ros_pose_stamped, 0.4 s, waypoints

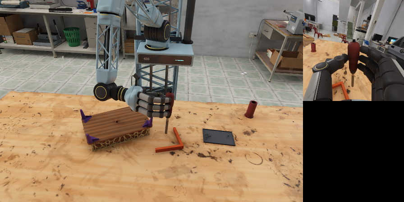R 689 75 241, 26 96 0, 95 -26 19, 29, tips 0 -27 175, 30 25 177, 0 26 177, -30 23 178. Camera 1359 60 702, -83 -6 -56, -8 100 2
pose: {position: {x: 0.6887, y: 0.0748, z: 0.2410}, orientation: {x: -0.520, y: -0.481, z: -0.599, w: 0.373}}
gripper: {position: 0.0293}
thumb: {thumb_x: 0.0000, thumb_y: -0.0270, thumb_z: 0.1754}
index: {index_x: 0.0303, index_y: 0.0248, index_z: 0.1772}
middle: {middle_x: 0.0000, middle_y: 0.0256, middle_z: 0.1774}
ring: {ring_x: -0.0303, ring_y: 0.0234, ring_z: 0.1775}

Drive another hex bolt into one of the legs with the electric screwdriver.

pose: {position: {x: 0.6693, y: 0.2214, z: 0.2293}, orientation: {x: -0.450, y: -0.572, z: -0.479, w: 0.491}}
gripper: {position: 0.0138}
thumb: {thumb_x: 0.0000, thumb_y: -0.0083, thumb_z: 0.1685}
index: {index_x: 0.0303, index_y: 0.0142, index_z: 0.1740}
middle: {middle_x: 0.0000, middle_y: 0.0140, middle_z: 0.1736}
ring: {ring_x: -0.0303, ring_y: 0.0133, ring_z: 0.1743}
